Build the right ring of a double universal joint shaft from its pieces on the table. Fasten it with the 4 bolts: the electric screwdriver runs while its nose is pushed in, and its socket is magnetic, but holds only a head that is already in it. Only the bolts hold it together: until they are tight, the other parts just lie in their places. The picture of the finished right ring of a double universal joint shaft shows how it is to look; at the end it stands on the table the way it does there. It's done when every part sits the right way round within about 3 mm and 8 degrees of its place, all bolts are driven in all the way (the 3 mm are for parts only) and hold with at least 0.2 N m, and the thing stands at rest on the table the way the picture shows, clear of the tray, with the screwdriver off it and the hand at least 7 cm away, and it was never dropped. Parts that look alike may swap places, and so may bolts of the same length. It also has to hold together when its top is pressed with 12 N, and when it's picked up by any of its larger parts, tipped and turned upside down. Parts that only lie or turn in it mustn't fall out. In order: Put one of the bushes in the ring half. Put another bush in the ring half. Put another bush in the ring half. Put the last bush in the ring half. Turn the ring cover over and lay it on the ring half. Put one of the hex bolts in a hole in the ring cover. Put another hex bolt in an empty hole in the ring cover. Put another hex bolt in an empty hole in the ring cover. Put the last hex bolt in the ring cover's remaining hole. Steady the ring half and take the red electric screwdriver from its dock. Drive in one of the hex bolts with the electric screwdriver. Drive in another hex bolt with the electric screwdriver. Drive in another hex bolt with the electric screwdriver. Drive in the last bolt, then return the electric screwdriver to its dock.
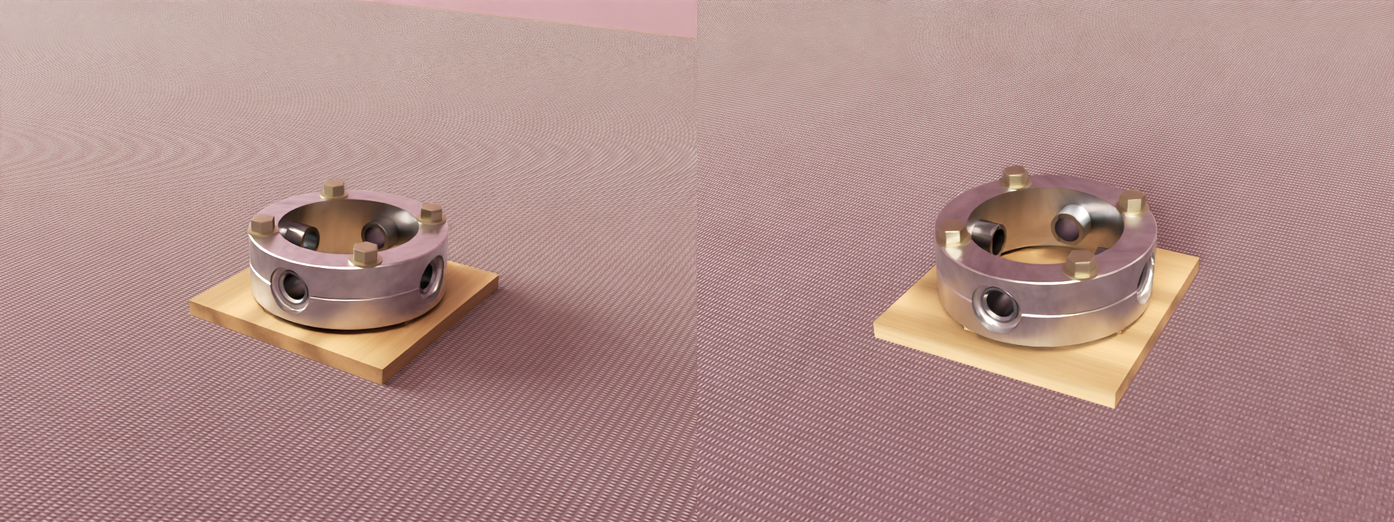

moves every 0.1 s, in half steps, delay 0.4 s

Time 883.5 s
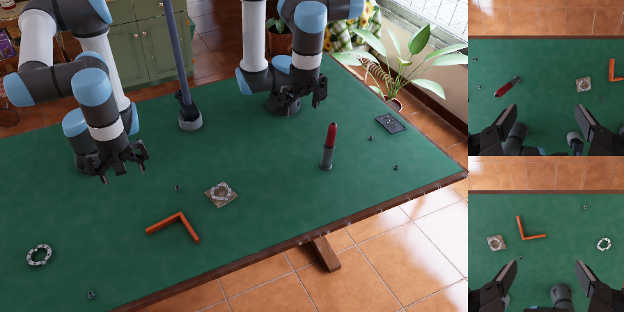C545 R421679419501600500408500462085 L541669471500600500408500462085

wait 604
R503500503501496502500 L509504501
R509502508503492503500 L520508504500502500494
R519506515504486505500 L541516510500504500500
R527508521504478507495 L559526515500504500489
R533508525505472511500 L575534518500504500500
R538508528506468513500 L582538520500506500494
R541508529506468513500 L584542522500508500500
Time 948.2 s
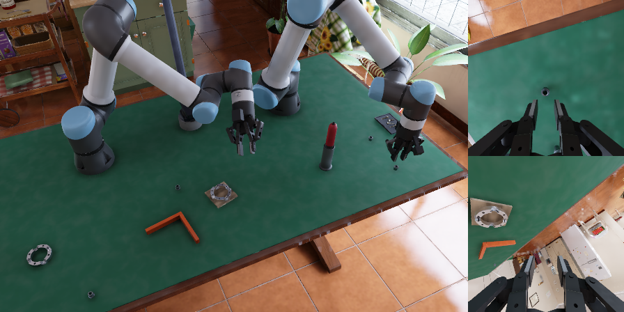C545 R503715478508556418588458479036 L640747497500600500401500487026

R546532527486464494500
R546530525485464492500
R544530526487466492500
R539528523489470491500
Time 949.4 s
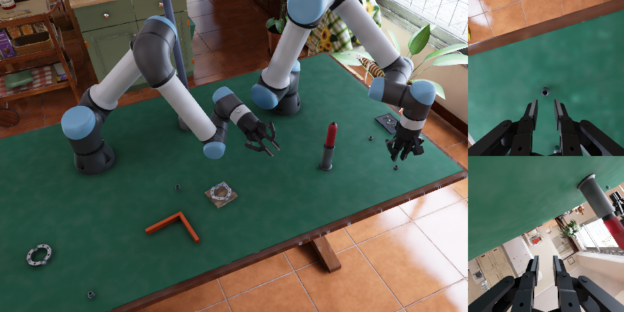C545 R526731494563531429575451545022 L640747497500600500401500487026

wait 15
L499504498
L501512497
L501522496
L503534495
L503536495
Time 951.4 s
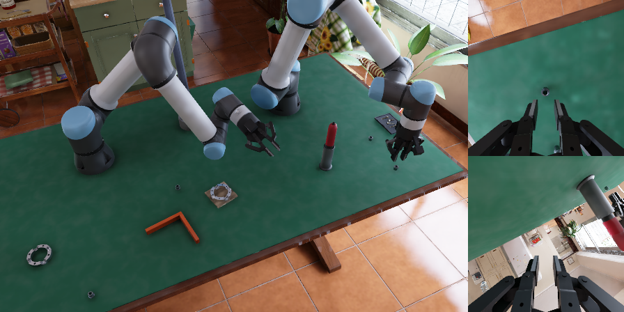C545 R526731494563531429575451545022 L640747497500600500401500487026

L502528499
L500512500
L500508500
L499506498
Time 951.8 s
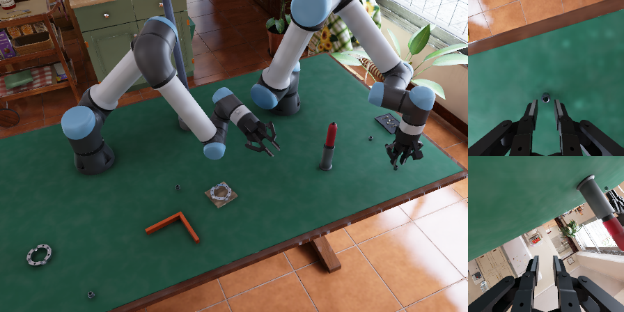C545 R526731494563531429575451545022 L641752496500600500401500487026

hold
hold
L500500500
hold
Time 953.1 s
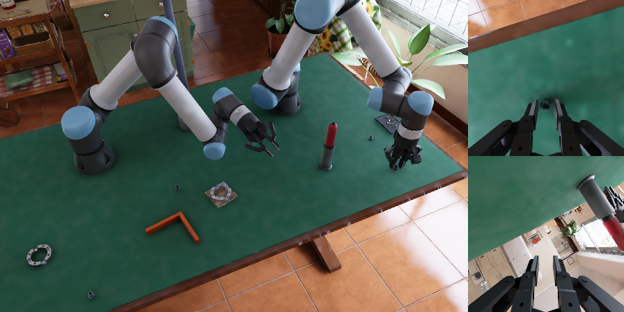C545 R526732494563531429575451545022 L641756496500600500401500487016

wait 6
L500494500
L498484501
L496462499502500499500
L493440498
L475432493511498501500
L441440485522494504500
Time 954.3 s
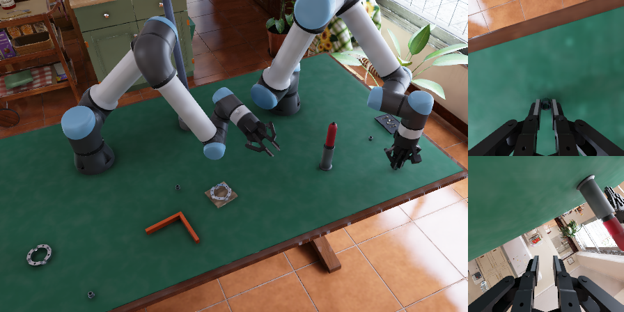C545 R526732494563531429575451545022 L641755496500600500401500487016

L416448478531494505500
L409456476535494506500
L406462475538492507500
L406468475537492510500
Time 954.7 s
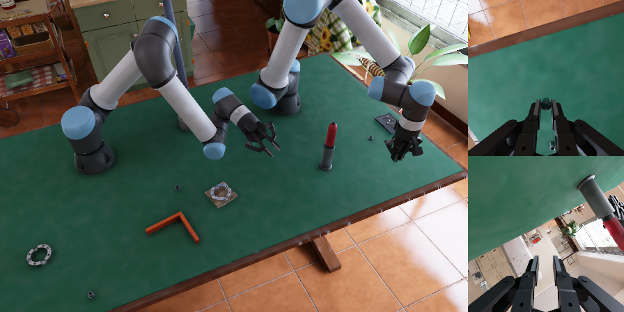C545 R526732494563531429575451545022 L636743494500600505401501486016

L404472474537492510500
R502500499500498500500 L401474470537492511500
L398478469539492511500
R500500500 L399480471539492511500
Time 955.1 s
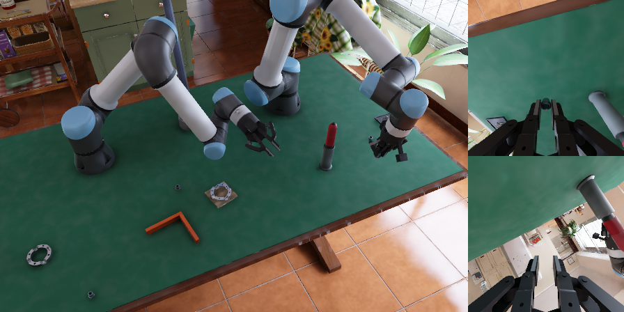C545 R526732494563531429575451545022 L617733489496595529402502481016

L399482473537492511500
L398484475537492511500
L398486475538492513500
L400490477538490513500
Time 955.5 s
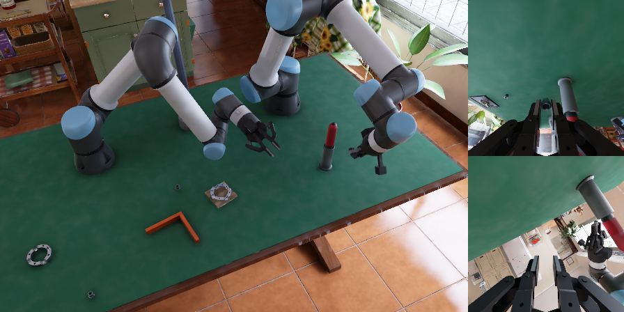C545 R526732494563531429575451545022 L595727482488584553403501476016

L400496475538490513500
L397502473538490513500
L397506472538490515500
L399508471538490515500
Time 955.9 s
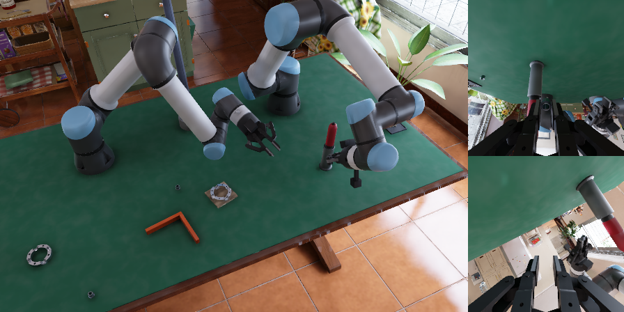C545 R526731494564531429575451545022 L573724477479566572404501471016

L411508484533492513500
L427510506524494511500
L447510519515494508500
L471510522
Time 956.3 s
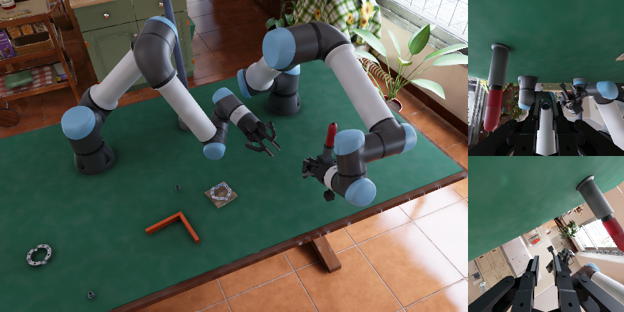C545 R526731494564531429575451545022 L551724471469542585406500465016

L488508516
hold
L500502500500500500500
R500500500
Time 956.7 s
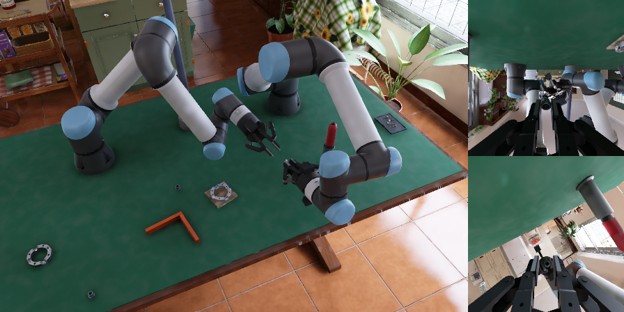C545 R526731494564531429575451545022 L537726472463526589408500462016

L500500500
hold
hold
hold
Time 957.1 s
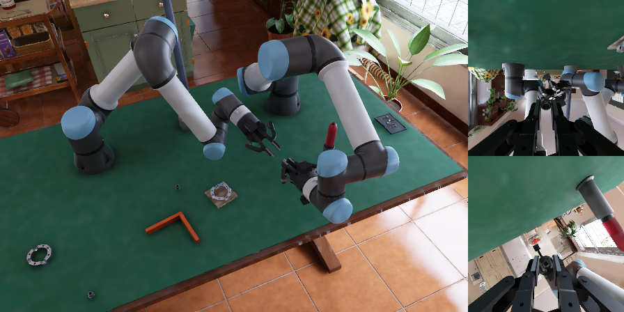C545 R526732494564531429574451546022 L536726474463526589408500461016

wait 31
R501498496 L500500500503498495500
R505496488 L500500500505496484500
R509494481 L500500500509494476500
R514494471 L498500501511492474500
R515492466 L500502500509494481500
R512494471 L500500500503498491500
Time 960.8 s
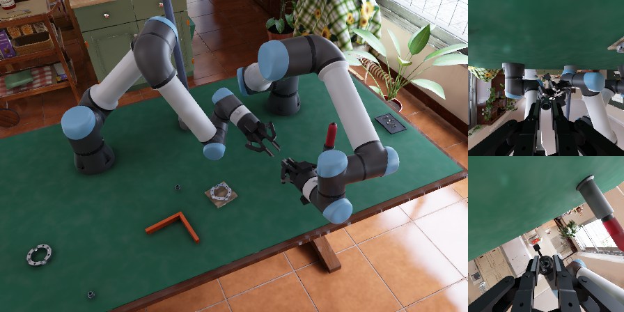C545 R526731494564531429574451545022 L536726474463526589408502461016

R509496482
hold
hold
hold
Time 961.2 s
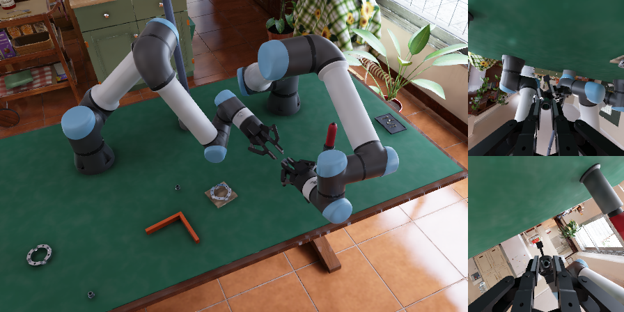C545 R529730488563531429575451545022 L536726474463526589412520457016

hold
hold
hold
hold
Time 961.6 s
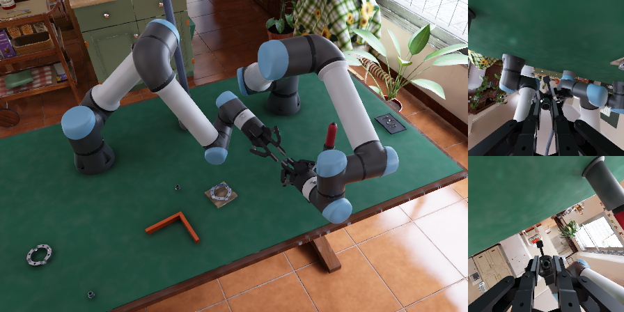C545 R530729486564531429574451546022 L536726474463527589412521457016

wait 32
R501498496
R503496491498502501500
R507494483
R508494479
R507494483
R503496491
R503498495
R503500495
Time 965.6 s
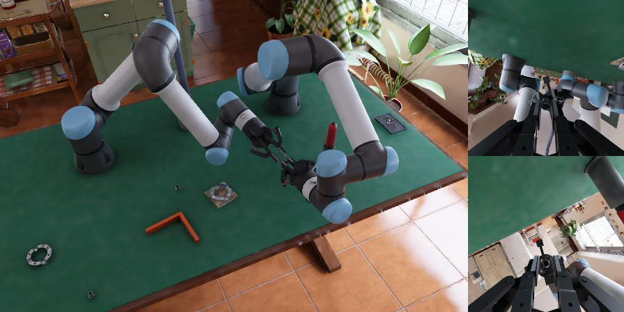C545 R531729484563531429575452545022 L536726474463527589412521457016

hold
hold
hold
hold
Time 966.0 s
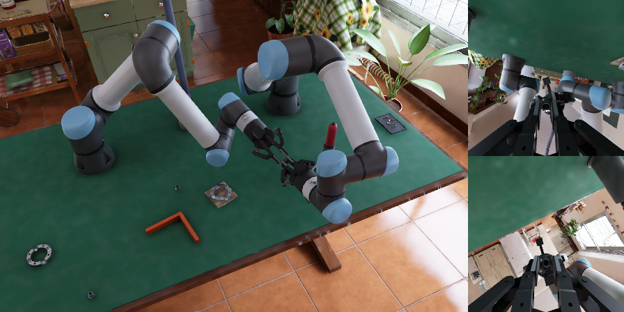C545 R532728481563531429575452545022 L536726474463527589412521457016

hold
hold
hold
R500500500500500500485
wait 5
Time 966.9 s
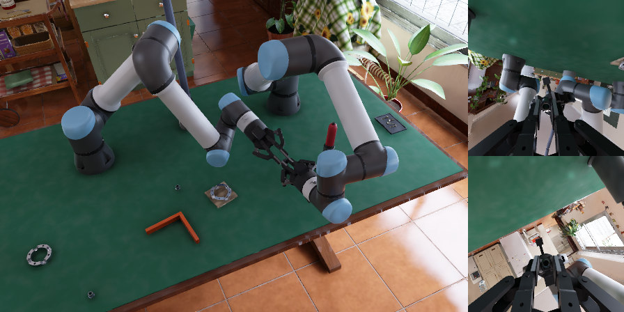C545 R532728481563531429575452545021 L536726474463527589412521457016

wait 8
L500500500502500499514
L500500500502500499510
hold
hold
L501500497
L503498489
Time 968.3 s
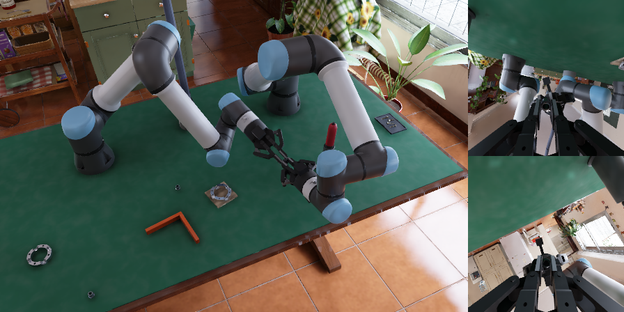C545 R532728481563531429575452545012 L536726474463526589412522458021

L508494479
R495502510 L519488460498498501500
R488504521 L533484450496498501500
R467508521502498506500 L559486469486496502500
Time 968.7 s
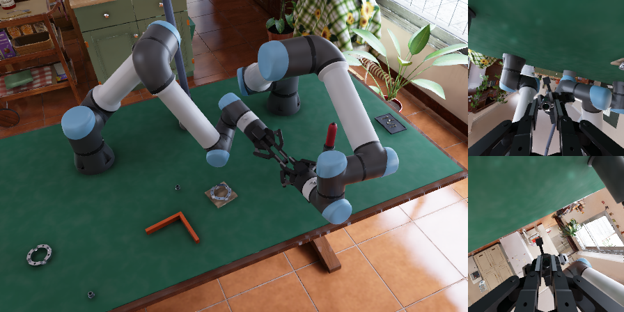C545 R532728481563531429575452545012 L536726473463526589412522458026

R443512514503496516500 L582490495474492504500
R418512499503492524500 L597490514468488506500
R403510484505492530500 L597494522466488504500
R397512478504492532500 L596494526465490503500
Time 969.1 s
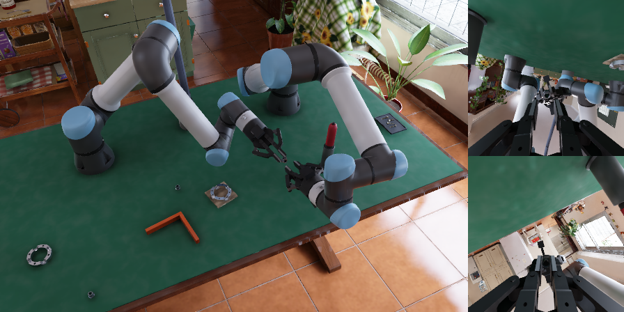C545 R531728483563531429575452545012 L540724465463528588412521456026

R395518479502490533500 L593492529465492501500
R398526482499490532500 L589496537465492496500
R402532482499492532500 L589494543465492494500
R403534478498492532500 L588494552467494494500
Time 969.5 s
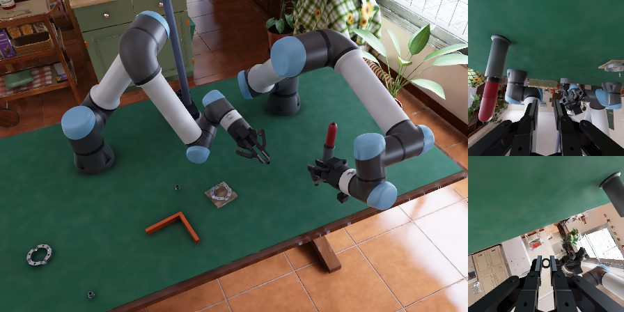C545 R515731483561541432579463549012 L560722467455544577416507447026

R404536476495492531500 L588494560466494492500
R423542480495494525500 L582494562467494487500
R445546484495496518500 L579492563468496485500
R472540490 L575496565469496482500
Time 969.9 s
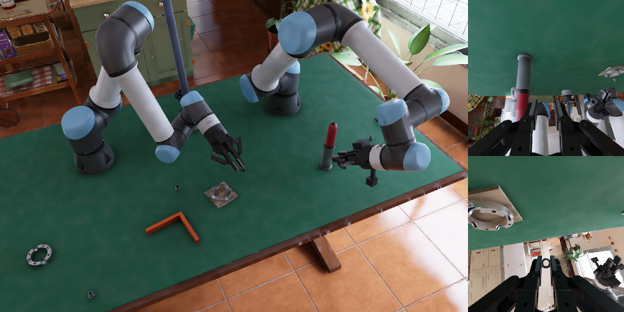C545 R492736479555554437581482555012 L580721475451563560419493441026

R491532497 L574498569469496480500
R500518500 L568498575471498480500
R500506500 L561498581474498477500
L554500584475498474500
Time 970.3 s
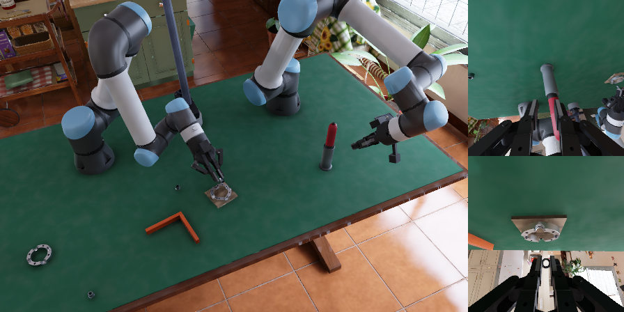C545 R475745474548561437580498560012 L599720489453579541421484440026

L550502585478498471500
L545500589482498468500
L539500592484498467500
L532500582487498471500
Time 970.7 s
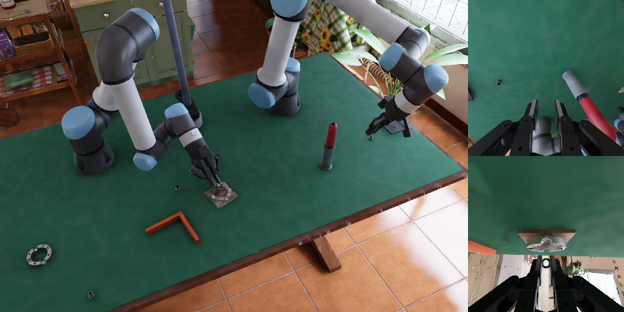C545 R474749474548561437580499560012 L614719506465591521421483442026

L524502570490500474500
L516502550495500478500
L507500529498500488500
L502500514500500494500
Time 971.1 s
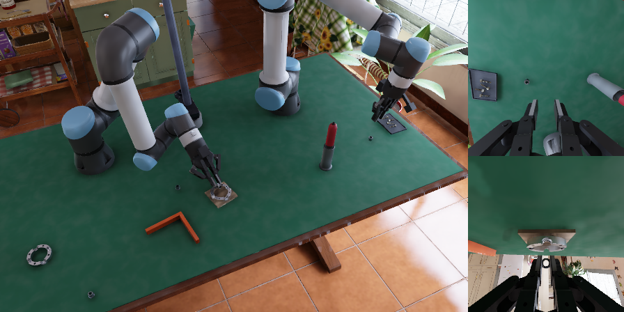C545 R474749474548561437580499560012 L624720525485599506419491442026

hold
hold
hold
L500500500
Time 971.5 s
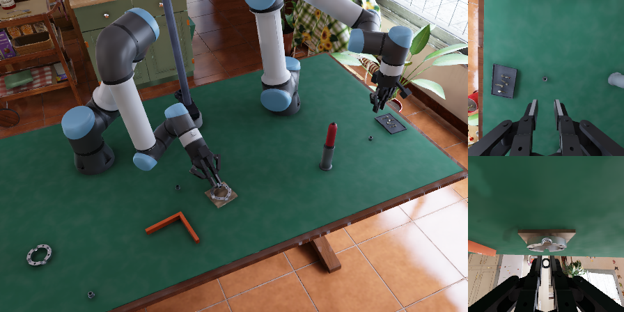C545 R474749474548561437580499560012 L627720537499600500419499442026

hold
hold
hold
hold
hold
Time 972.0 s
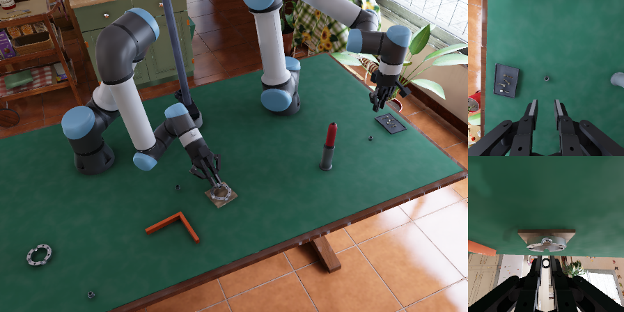C545 R474749474548561437580499560012 L627720538501600500418501442026

hold
R503502497
R509504489
R517508480
R522514470
R520518471
R510518486500500500500
R502516499
R500508500
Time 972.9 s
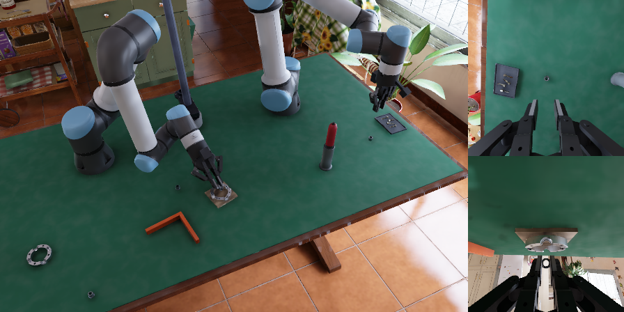C545 R476750472548561437580499560012 L627720538501600500418501442026

R501504497
hold
hold
R500502500
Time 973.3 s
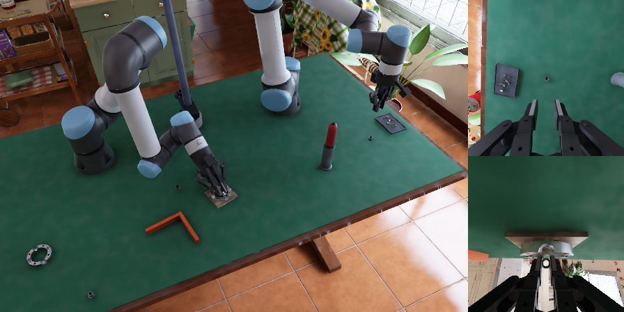C545 R479754468547562437580500560012 L627720538501600500418501442026

hold
R498502501
R498502501
R500502500
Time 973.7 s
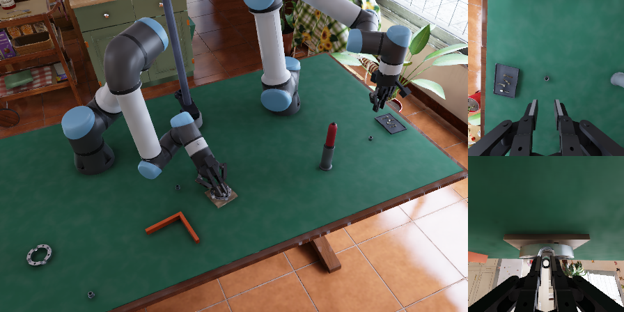C545 R479754468547561437580500560012 L627720538501600500418501442026

R502502499
R501502497
hold
R500500500
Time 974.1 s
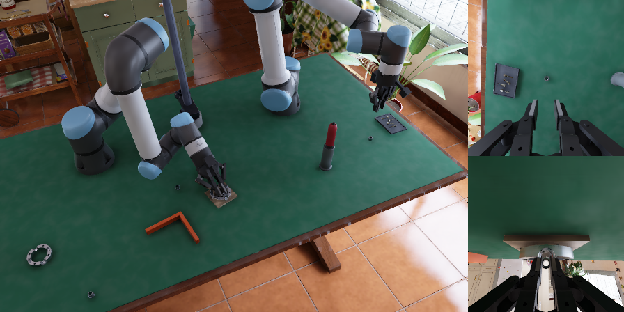C545 R479754468548561437580500560012 L627720538501600500418501442026

hold
R501500502
hold
R498502501
hold
R500502500
hold
